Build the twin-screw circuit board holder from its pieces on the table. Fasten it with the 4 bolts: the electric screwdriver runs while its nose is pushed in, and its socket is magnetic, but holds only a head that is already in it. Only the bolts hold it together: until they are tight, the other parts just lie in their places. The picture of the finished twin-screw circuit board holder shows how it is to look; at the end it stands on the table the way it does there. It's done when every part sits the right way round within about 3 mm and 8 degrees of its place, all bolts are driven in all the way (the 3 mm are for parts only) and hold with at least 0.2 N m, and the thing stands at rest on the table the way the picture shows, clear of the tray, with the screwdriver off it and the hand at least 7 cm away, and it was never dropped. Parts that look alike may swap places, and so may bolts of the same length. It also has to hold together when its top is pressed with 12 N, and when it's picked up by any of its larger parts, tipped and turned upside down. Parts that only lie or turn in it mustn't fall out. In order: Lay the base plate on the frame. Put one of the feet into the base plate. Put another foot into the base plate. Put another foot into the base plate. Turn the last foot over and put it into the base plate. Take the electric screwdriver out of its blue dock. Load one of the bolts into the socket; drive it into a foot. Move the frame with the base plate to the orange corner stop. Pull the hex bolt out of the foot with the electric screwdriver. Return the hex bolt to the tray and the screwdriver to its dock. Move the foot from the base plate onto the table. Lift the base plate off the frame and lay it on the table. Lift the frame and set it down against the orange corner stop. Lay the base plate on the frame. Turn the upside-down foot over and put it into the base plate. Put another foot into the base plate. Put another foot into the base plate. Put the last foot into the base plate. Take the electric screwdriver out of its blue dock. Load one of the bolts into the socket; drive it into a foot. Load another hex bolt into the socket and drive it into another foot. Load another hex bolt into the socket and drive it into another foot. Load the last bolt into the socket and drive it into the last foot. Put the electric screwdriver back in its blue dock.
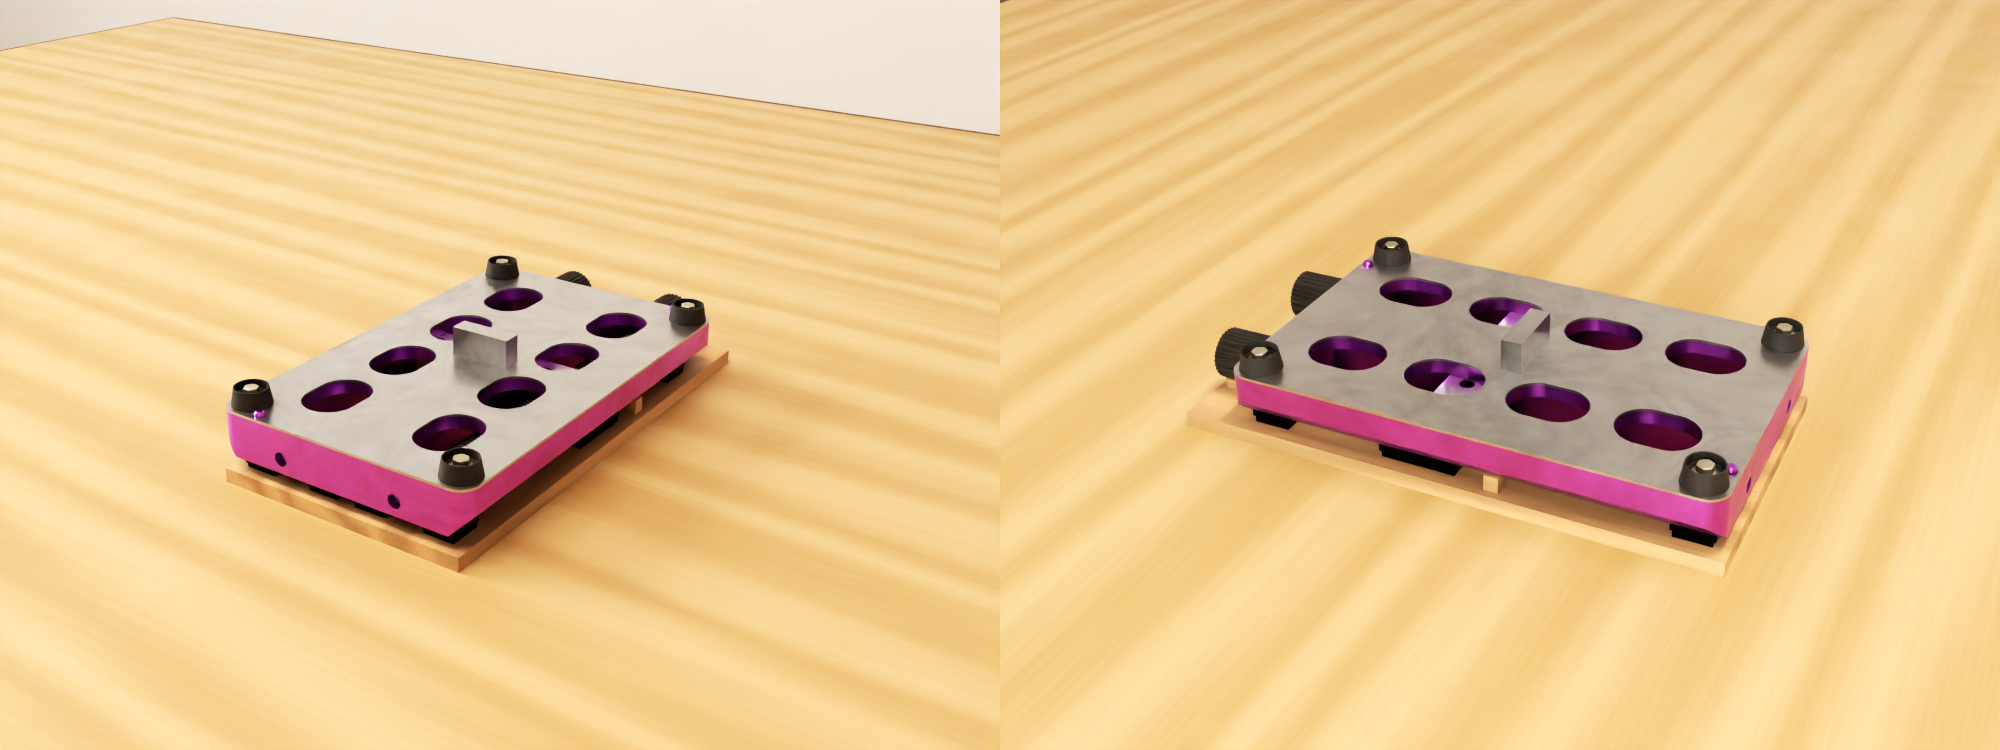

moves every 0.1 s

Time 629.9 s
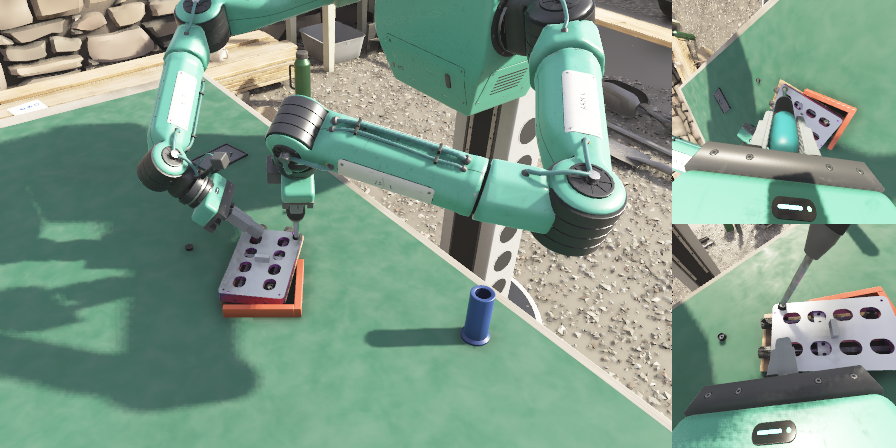C537 R464682489575566498498498400000e430611576 L483646466493585552506552415033e576614414

hold
hold
hold
hold
hold
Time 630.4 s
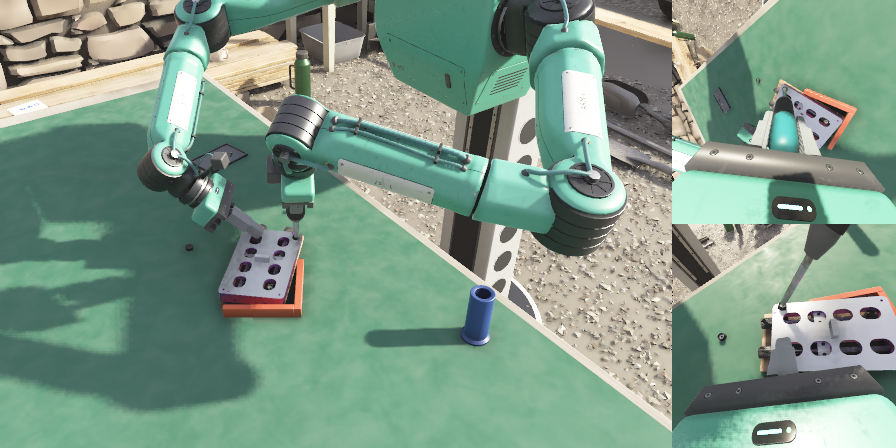C537 R464682489575566498498498400000e430611576 L483646466493585552506552415033e576614414

hold
hold
hold
hold
hold
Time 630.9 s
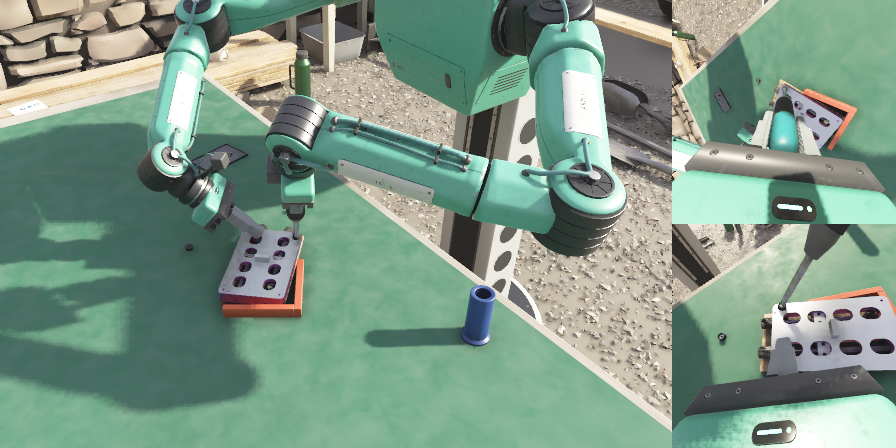C537 R464682489575566498498498400000e430611576 L483646466493585552506552415033e576614414

hold
hold
hold
R503522504
hold
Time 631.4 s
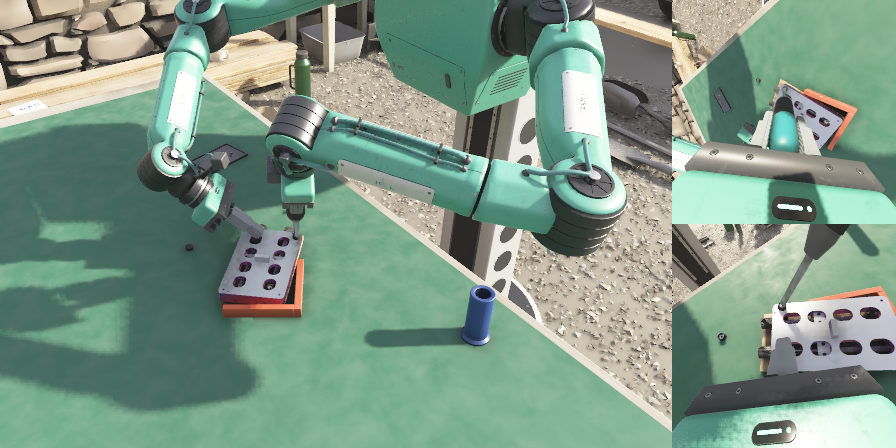C537 R464682489575566497498498400000e430611576 L483646466493585552506552415033e576614414

hold
hold
hold
hold
hold
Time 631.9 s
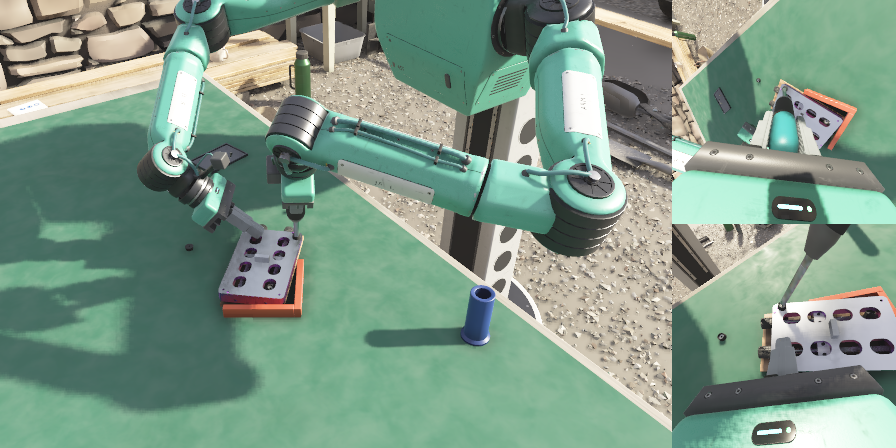C537 R464682489575566497498498400000e430611576 L483646466493585552506552415033e576614414

hold
hold
hold
hold
hold
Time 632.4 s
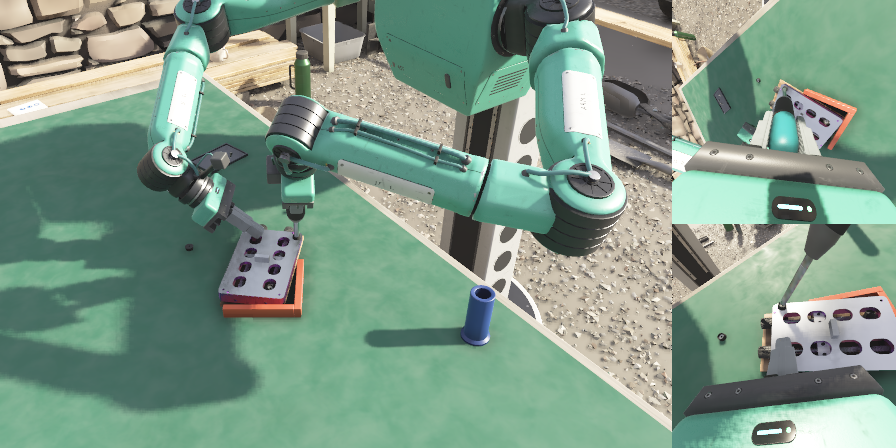C537 R464682489575566497498498400000e430611576 L483646466493585552506552415033e576614414

hold
hold
L499499500
L499498499
L500497499
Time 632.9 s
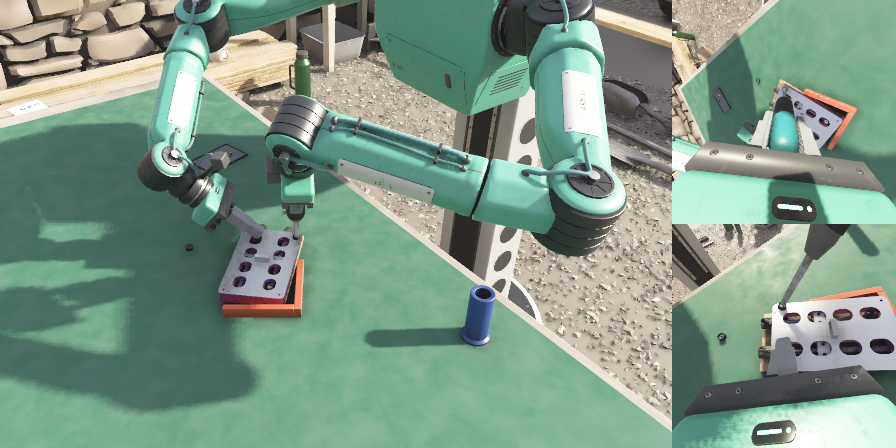C537 R464682489575566497498498400000e430611576 L483646466493585551506552415033e576614414

L500496499
L500496500
L499497499
L499497499
L498497499
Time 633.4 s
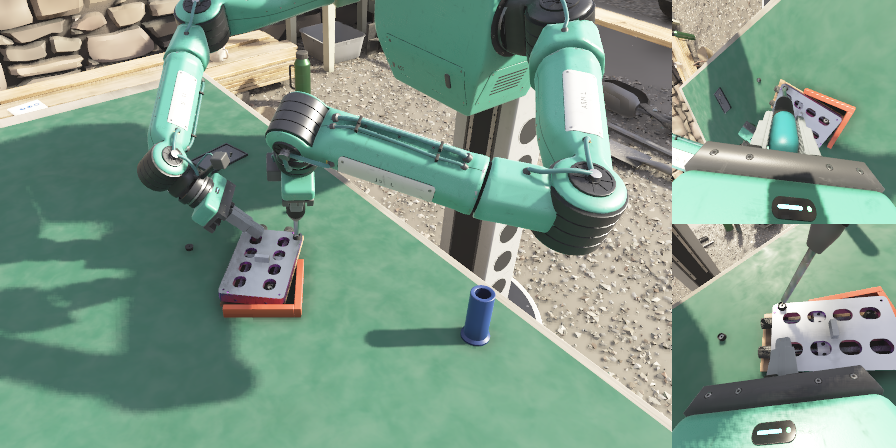C537 R464682489575566497498498400000e430611576 L483645466493585552506552415033e576613414

L499497499
L499497499
L499497500
L499497500
hold
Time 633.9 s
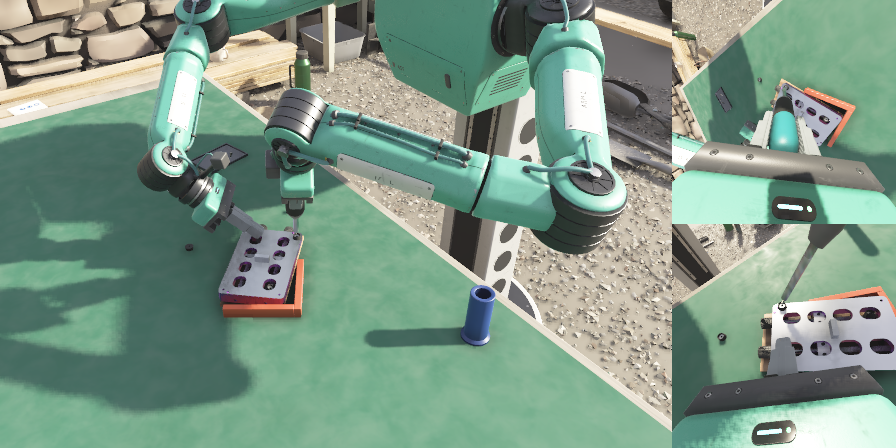C537 R464682489575566497498498400000e430611576 L483644466493585551506552415033e575613414

hold
hold
hold
hold
hold
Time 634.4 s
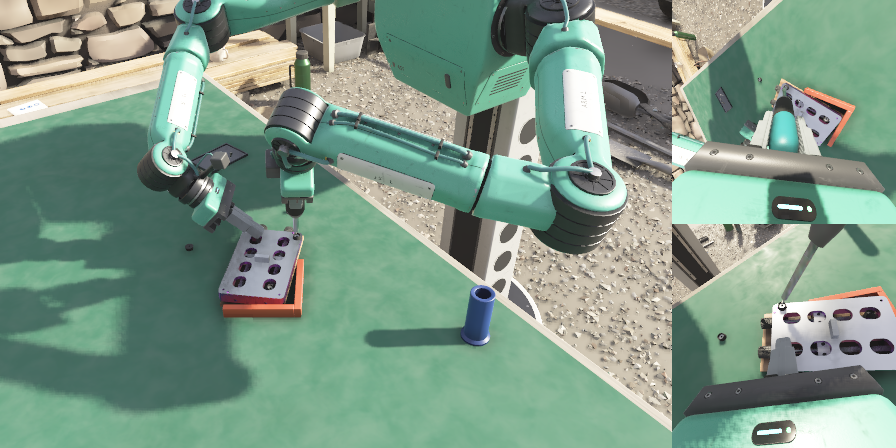C537 R464682489575566497498498400000e430611576 L483643466493585551506552415033e575613414

hold
hold
hold
hold
hold
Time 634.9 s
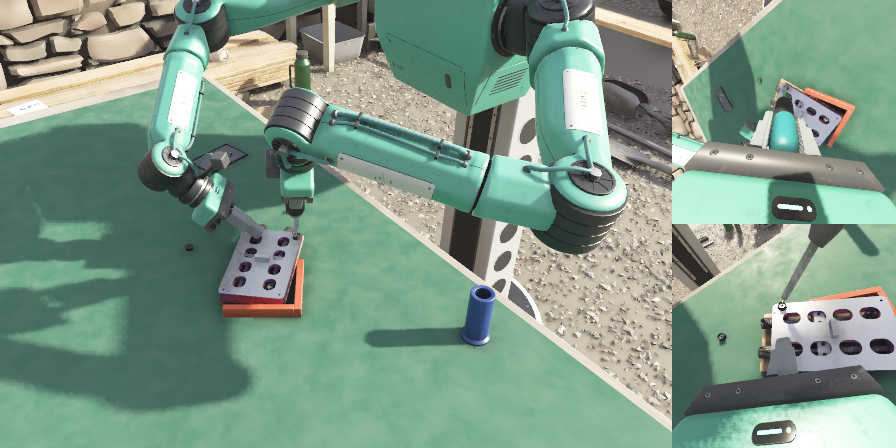C537 R464682489575566497498498400000e430611576 L483643465493585551506552415033e575613414

hold
hold
hold
hold
hold
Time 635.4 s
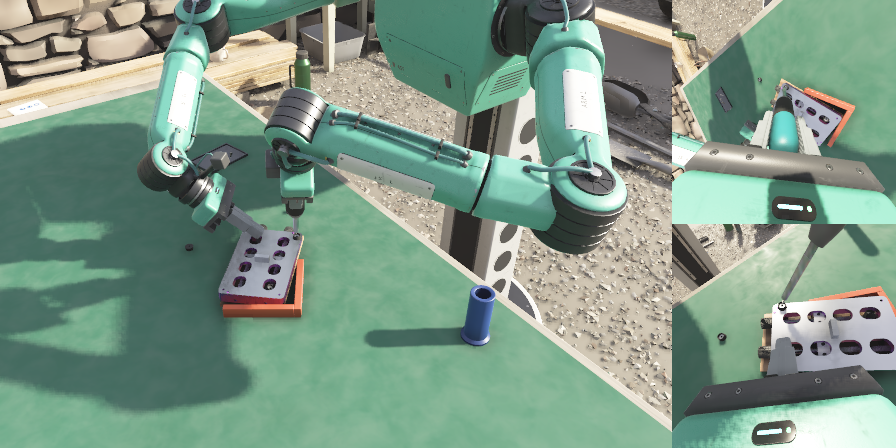C537 R464682489575566497498498400000e430611576 L483644465493585551506552415033e575613414

hold
hold
hold
hold
hold
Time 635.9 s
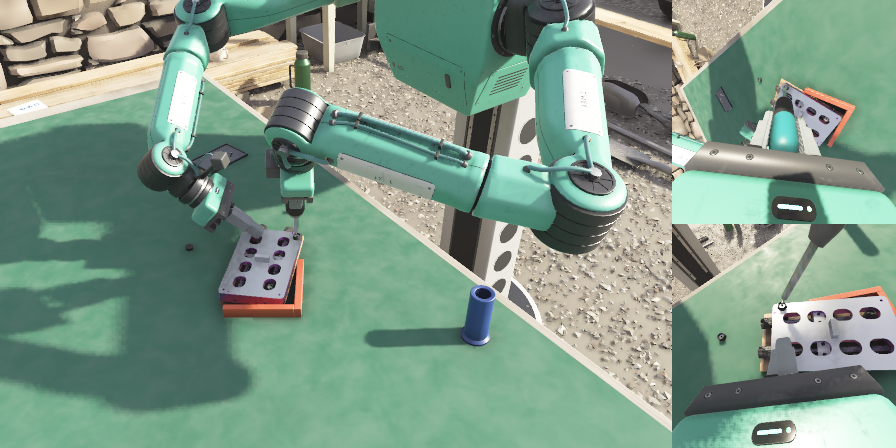C537 R464682489575566497498498400000e430611576 L483643466493585551506552415033e575613414

hold
hold
hold
hold
hold
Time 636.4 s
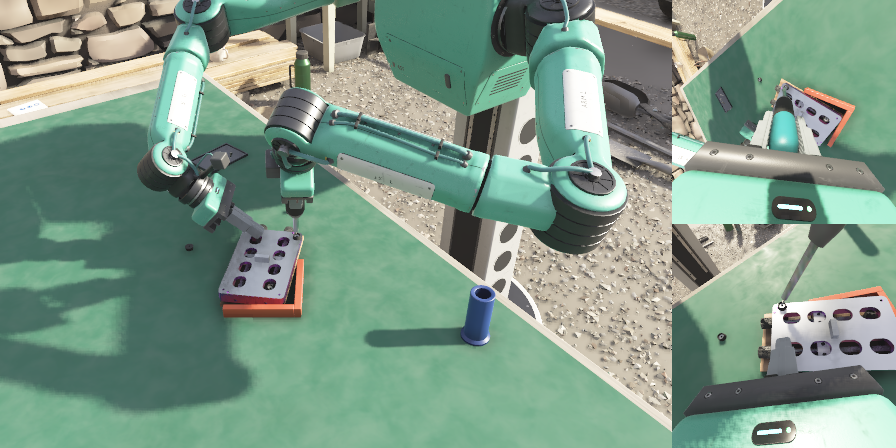C537 R464682489575566497498498400000e430611576 L483643466493585551506552415033e575613414

hold
hold
hold
hold
hold
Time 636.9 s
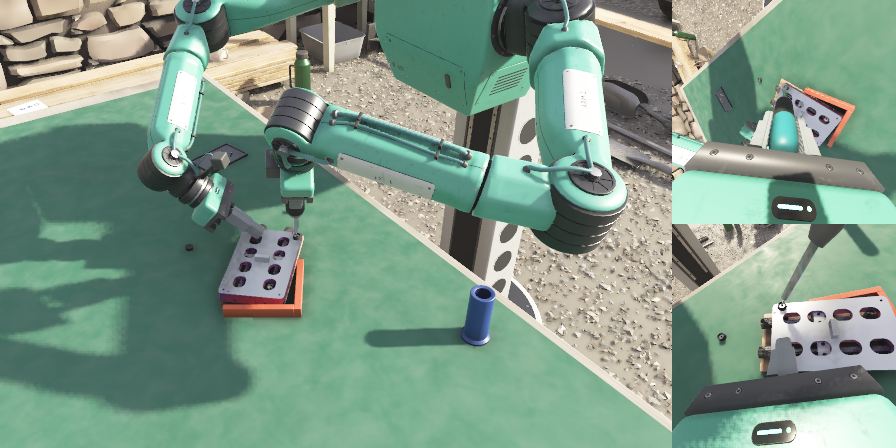C537 R464682489575566497498498400000e430611576 L483643466493585551506552415033e575613414

hold
hold
hold
hold
hold
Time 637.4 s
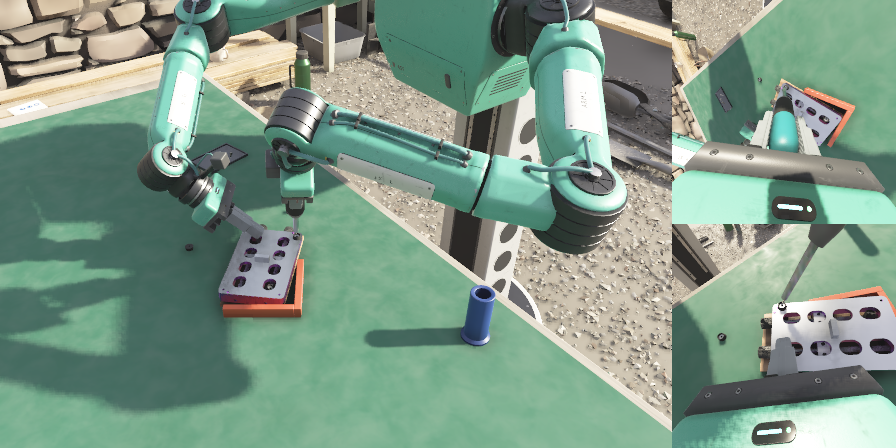C537 R464682489575566497498498400000e430611576 L483643466493585551506552415033e575613414

hold
hold
hold
hold
hold
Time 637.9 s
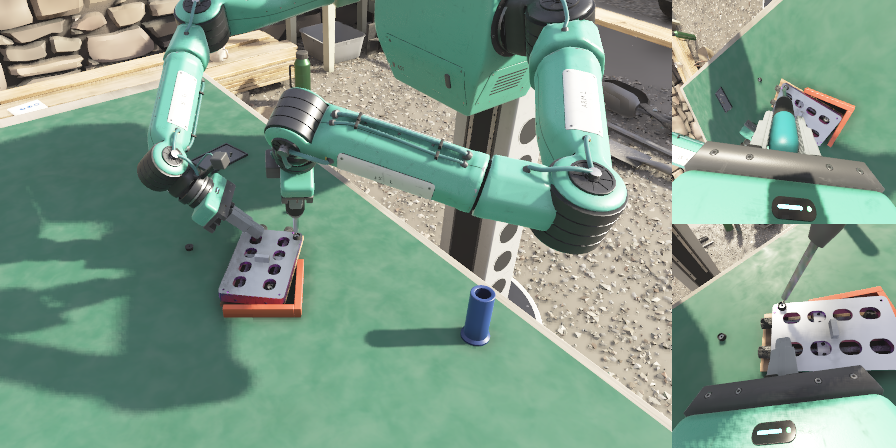C537 R464682489575566497498498400000e430611576 L483643466493585551506552415033e575613414

hold
hold
hold
hold
hold
